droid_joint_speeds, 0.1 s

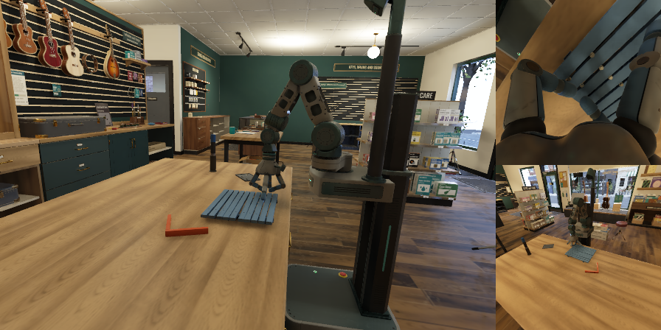R joints -66 85 19 142 -6 21 -15, 362 107 23, 0 11 -99, 100 -4 0, 14, tips 0 -16 127, 124 0 138, 0 16 127, -124 0 138. Torso joints 553. Base. Camera 289 1224 398, 14 -97 -21, -99 -15 4

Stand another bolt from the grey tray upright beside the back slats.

[-0.13, -0.18, -0.28, -0.08, 0.32, 0.28, 0.16, 0.92, 0.000, 0.000, 0.000, 0.000, 0.000, 0.000, 0.000, 0.000, 0.000, 0.000, 0.000, 0.000, 0.002, 0.000, 0.000, 0.00]
